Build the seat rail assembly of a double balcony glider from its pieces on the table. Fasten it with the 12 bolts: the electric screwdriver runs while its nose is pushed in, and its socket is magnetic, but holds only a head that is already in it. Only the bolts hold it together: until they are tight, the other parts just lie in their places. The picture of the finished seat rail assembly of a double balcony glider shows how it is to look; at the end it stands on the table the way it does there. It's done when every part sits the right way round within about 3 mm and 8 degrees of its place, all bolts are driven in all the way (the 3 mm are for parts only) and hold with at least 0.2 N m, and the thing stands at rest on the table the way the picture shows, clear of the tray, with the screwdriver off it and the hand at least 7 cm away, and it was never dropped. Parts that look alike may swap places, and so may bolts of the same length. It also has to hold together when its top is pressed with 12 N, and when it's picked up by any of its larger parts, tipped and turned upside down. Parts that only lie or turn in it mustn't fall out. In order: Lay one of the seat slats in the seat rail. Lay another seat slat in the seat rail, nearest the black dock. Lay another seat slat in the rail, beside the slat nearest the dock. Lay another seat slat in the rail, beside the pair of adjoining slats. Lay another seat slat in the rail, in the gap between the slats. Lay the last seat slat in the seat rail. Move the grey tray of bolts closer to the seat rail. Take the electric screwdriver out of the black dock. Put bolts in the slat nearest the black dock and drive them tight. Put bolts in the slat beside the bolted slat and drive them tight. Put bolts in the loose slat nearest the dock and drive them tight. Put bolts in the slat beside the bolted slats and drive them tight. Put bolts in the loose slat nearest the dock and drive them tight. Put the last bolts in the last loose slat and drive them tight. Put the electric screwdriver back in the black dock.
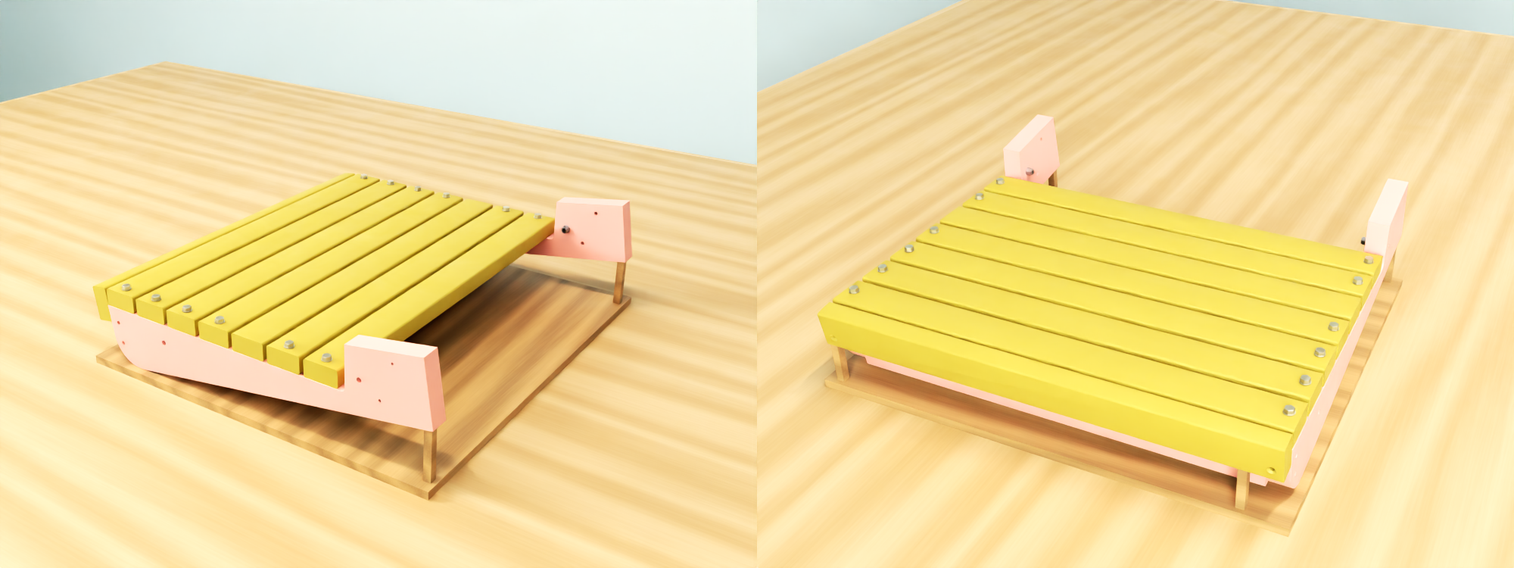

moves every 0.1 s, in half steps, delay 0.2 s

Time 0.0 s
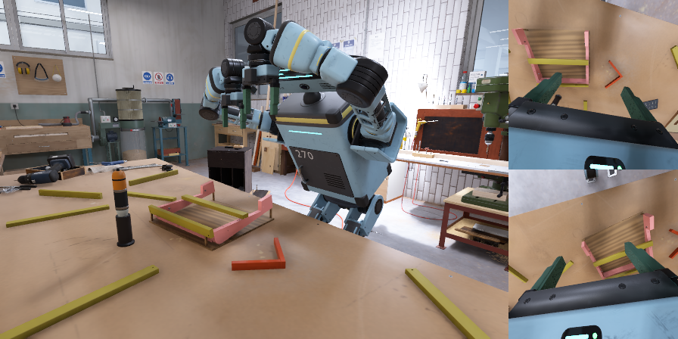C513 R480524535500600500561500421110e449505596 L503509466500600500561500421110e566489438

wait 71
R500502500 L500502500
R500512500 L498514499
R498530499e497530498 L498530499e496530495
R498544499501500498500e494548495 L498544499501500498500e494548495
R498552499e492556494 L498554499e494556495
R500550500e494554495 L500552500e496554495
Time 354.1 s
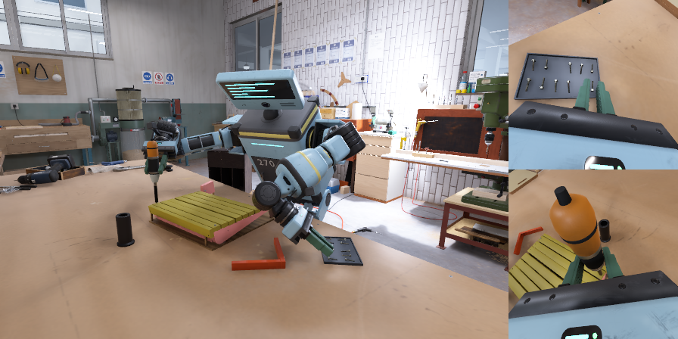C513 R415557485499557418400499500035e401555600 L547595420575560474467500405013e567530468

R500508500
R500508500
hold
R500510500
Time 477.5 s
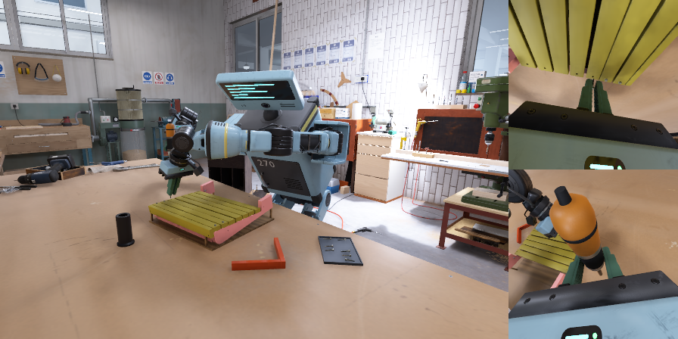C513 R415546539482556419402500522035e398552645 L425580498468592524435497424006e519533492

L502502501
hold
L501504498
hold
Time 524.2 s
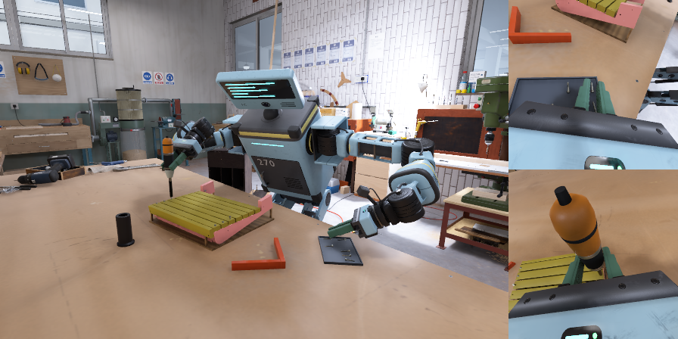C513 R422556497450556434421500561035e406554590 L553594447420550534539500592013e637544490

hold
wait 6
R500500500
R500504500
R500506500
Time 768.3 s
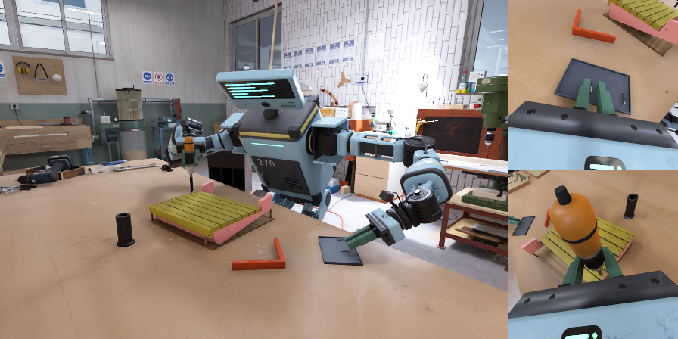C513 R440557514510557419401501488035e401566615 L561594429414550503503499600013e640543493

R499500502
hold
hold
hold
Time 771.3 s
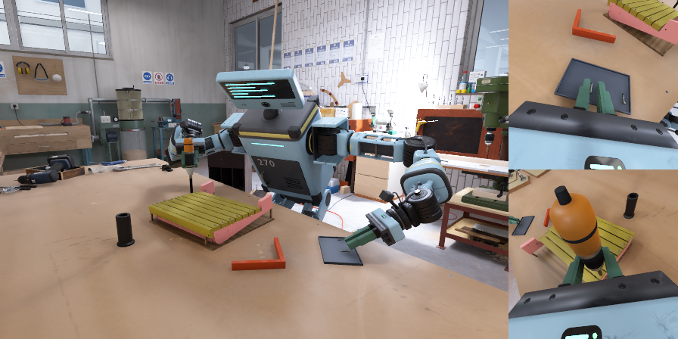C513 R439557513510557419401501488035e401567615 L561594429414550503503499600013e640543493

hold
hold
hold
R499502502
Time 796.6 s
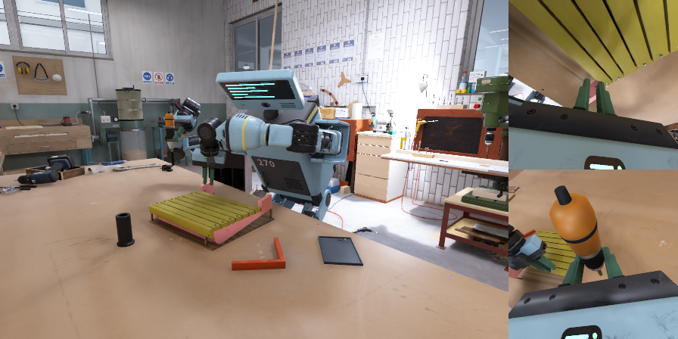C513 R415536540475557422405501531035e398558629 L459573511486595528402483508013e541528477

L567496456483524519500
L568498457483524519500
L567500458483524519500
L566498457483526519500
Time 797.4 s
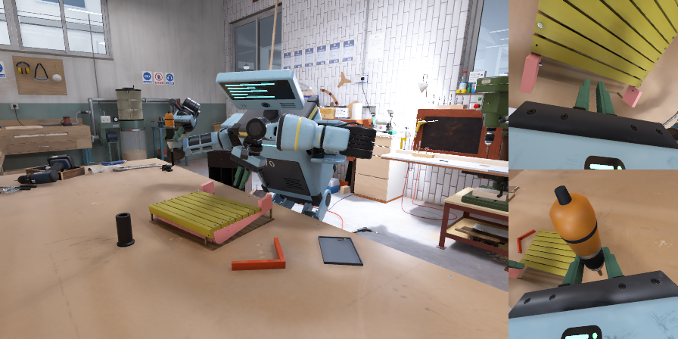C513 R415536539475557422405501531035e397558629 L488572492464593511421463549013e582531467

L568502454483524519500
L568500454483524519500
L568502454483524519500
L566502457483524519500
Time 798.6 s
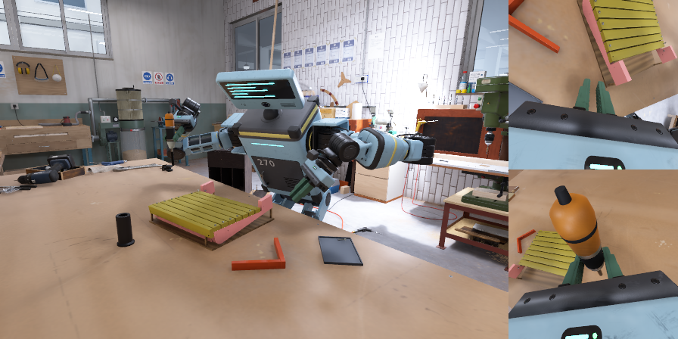C513 R415536540475557422405501531035e398558629 L532575464431572507479471593013e640540493

L565514461483526519500
L564518463481526521500
L564524463480526520500
L565530464481526518500
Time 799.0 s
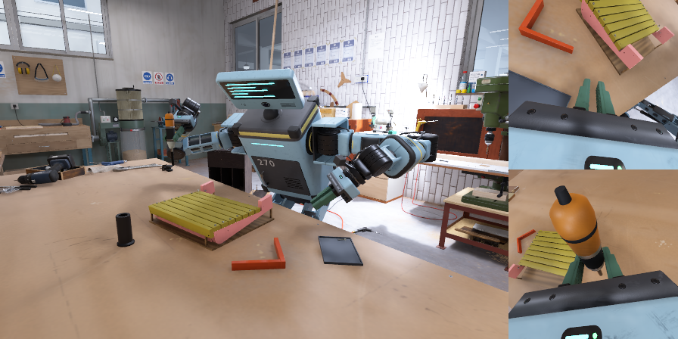C513 R415536540475557422405501531035e398558629 L547578455422562512500482598013e646539501

L564538466483524519500
L556548470484520518500
L543554477487516513500
L525550484492510507500
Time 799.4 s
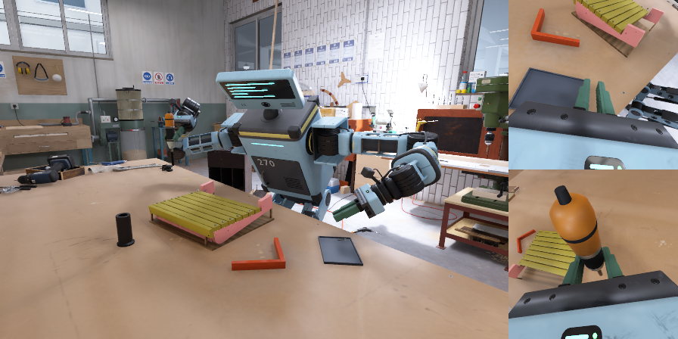C513 R415536540475557422405501531035e398558629 L560586448417552518519496598013e646540501

L512538491
hold
hold
L500500500
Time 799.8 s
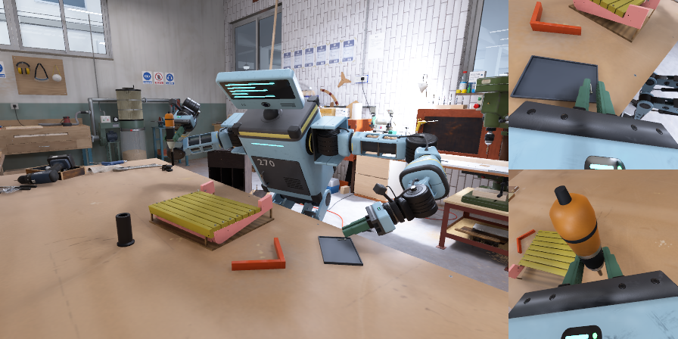C513 R415536539475557422405501531035e398557629 L564594446416550521523500597013e645541499

hold
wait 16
L500500500499502502500
L499504502
L498510503
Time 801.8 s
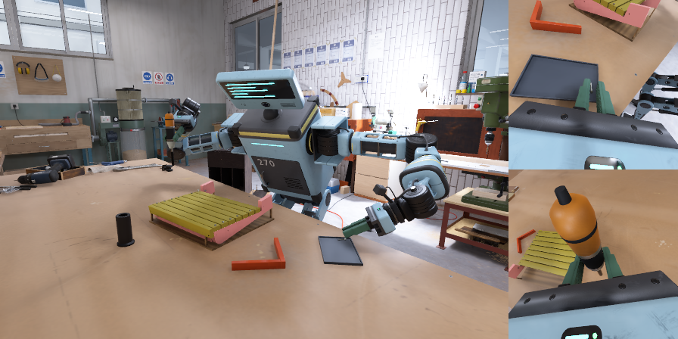C513 R415536540475557422405501531035e398557629 L564594446416550520523500597013e645541498

L498512503
L499510502
L500506500
L500504497
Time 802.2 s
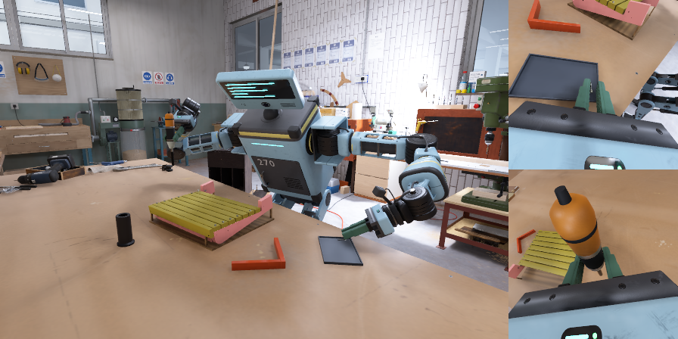C513 R415536540475557422405501531035e398557629 L563596446416550521524500597013e644541498

L499504494
L499504494
L499502494
L500500500
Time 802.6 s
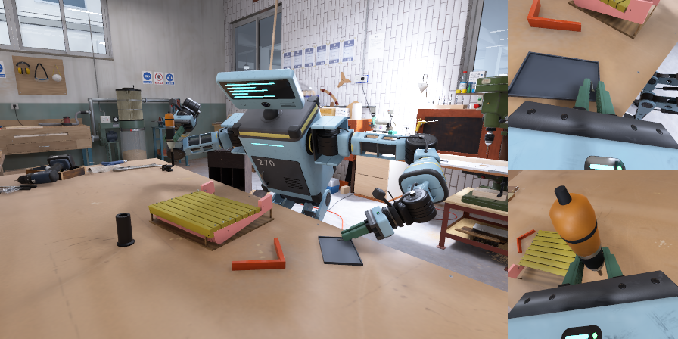C513 R415536540475557422405501531035e398557629 L563597446416550521524500597013e643542497

L500500503500500500500
hold
hold
hold
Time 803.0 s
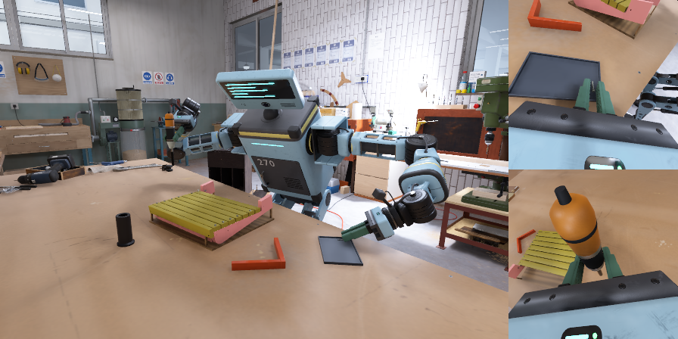C513 R415536539475557422405501531035e398558629 L563597446416550521524500597013e643542497

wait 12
L500500497
L499502494
L499504492
L500500500
hold
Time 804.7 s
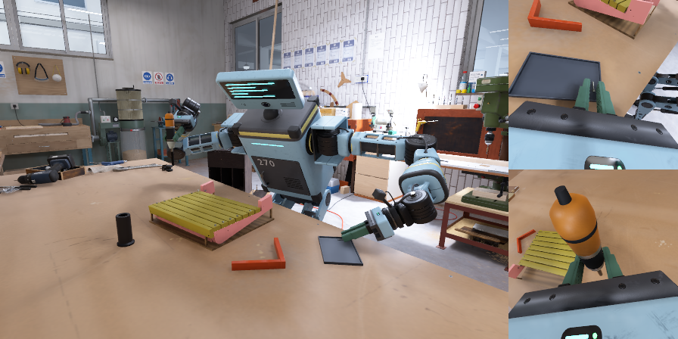C513 R415536540475557422405501531035e398557629 L563597445416549522525500597013e643542496

hold
hold
hold
hold
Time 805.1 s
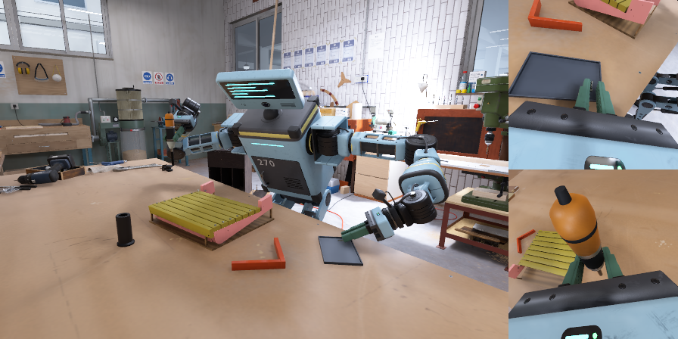C513 R415536539475557422405501531035e398558629 L563597445416550521524500597013e643542497

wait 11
L502500501500500500487
L502498501
L500498500
hold
hold
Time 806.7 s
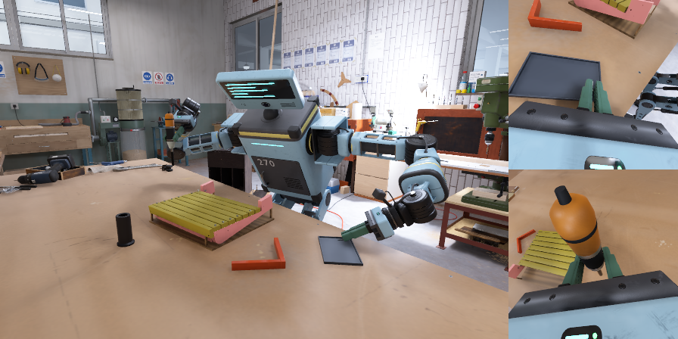C513 R415536540475557422405501531035e398557629 L563597445416550521524500597006e643542497

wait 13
L502498501
L502484501
L499464502501498498500
L487442507506492492500
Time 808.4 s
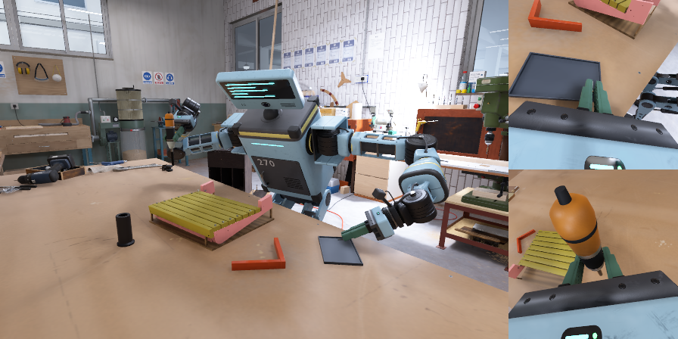C513 R415536539475557422405501531035e398558629 L563595445416550521524500597005e644541497

L475432513511486483500
L463438515514482478500
L458452516515480477500
L455464516517478475500
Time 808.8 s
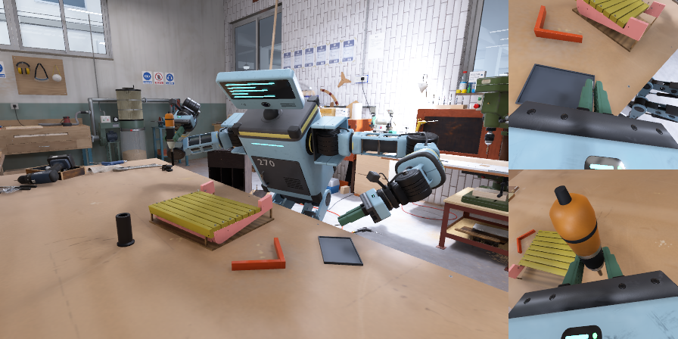C513 R415536540475557422405501531035e398557629 L558582447420557517515491599005e646539500

L455472516517476475500
L458478516517478475500
L459482517517478475500
L458486516515476474500
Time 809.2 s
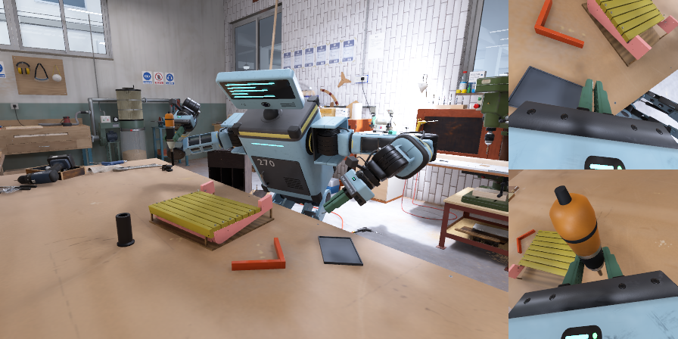C513 R415536540475557422405501531035e398557629 L548576451430570512495478598005e643539497

L457488517515476474500
L457490517518478473500
L461490518518478473500
L461492521517478475500
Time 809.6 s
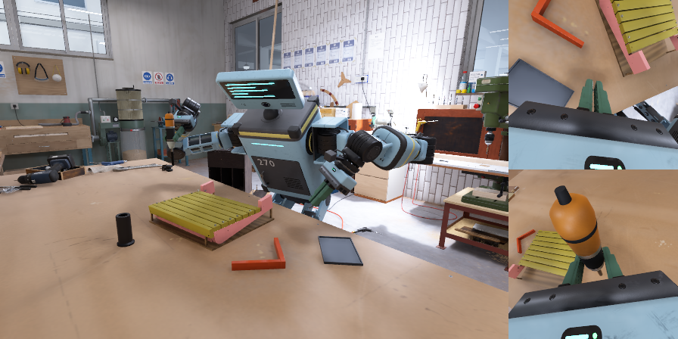C513 R415536540475557422405501531035e398557629 L539573454443581510474470592005e635541488

L460494522517476475500e446494459
L460496522515478474500
L459494521515478474500
L459494521517478475500
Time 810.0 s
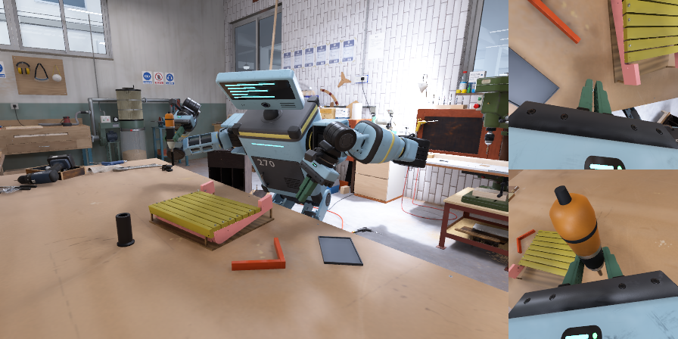C513 R415536540475557422405501531035e397558629 L530572459458590512453467582005e623540479

L460496520517478475500
L460498520515476474500
L460500520515476474500
L460502520515478474500
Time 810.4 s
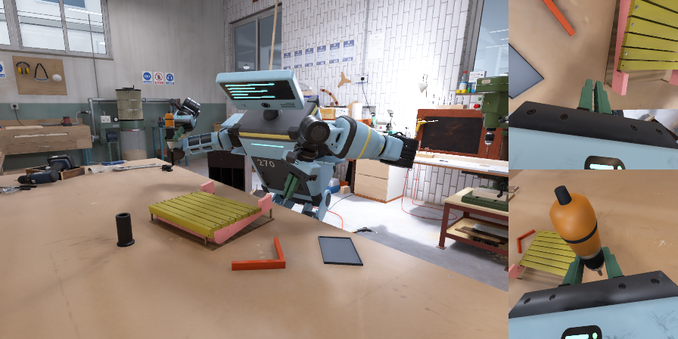C513 R415536539474557422405501532035e397558629 L521571463473595517433468567005e608538472

L460502520517478475500
L459502521517478475500
L457502523517478475500
L456506524515478474500
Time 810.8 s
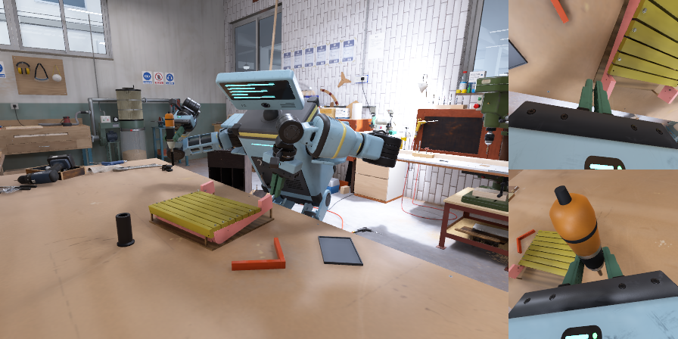C513 R415536539474557422405501531035e397558629 L512571467488596526418476551005e592536468

L459510521515478474500
L463512519514480478500
L469514517511484483500
L480518513507490488500
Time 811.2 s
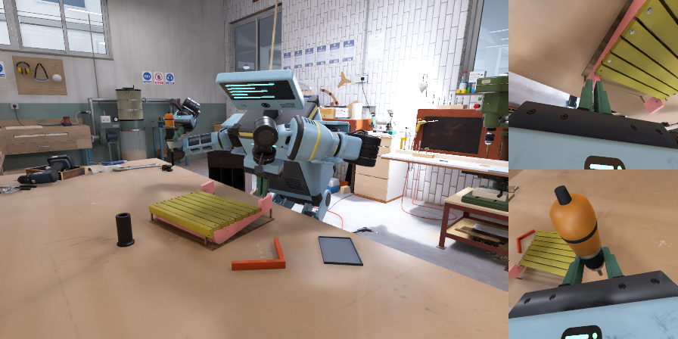C513 R415536540475557422405501531035e397558629 L503573472501593536407487535005e577536467

L490520507506494492500
L496518502
L500512500500498500500
L500508500
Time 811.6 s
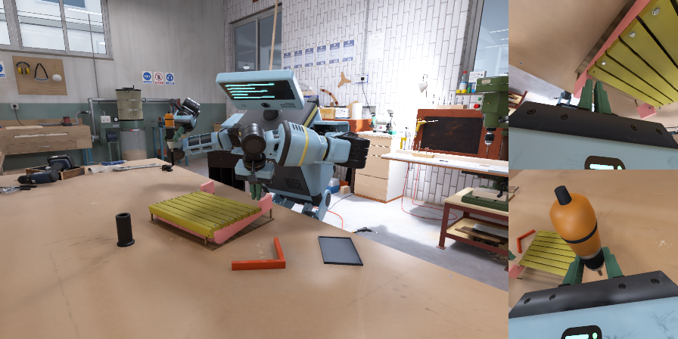C513 R415536539475557422405501531035e397558629 L500577474505591541405492529005e572538467

L500506500
L500506500
L500506500
L501506498
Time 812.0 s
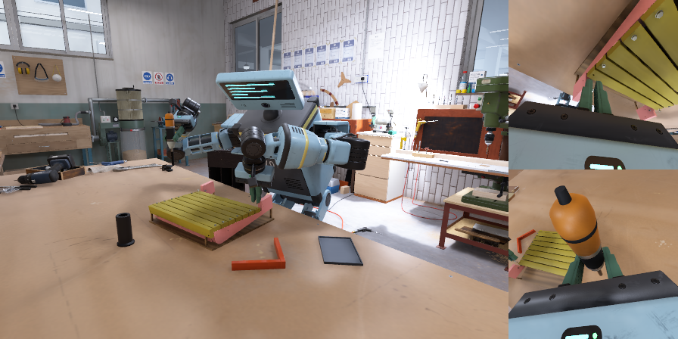C513 R415536540475557422405501531035e397558629 L500578474504591540404492528005e572538467

L503504500
L502502501
hold
hold
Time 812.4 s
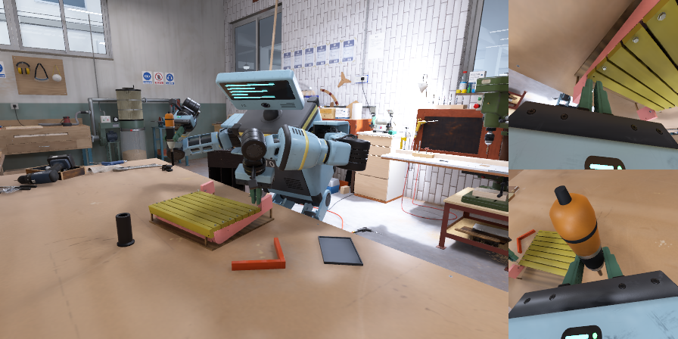C513 R415536540475557422405501531035e397558629 L500579474504592540404492528005e573539467

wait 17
L498502496
L495504494503500500500
L493506492
hold
hold
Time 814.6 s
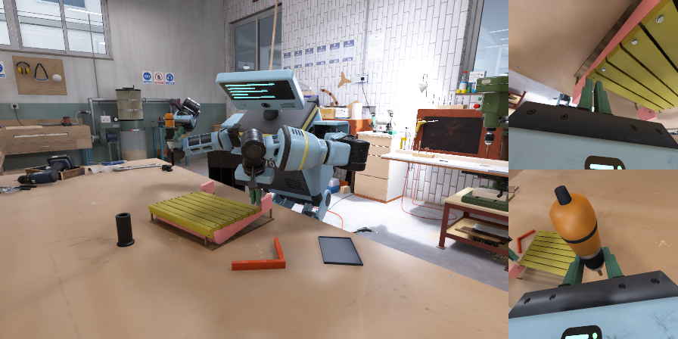C513 R415536540475557422405501531035e397558629 L500580473505591541404492528005e571539467

hold
hold
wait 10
L500504500
L498506499
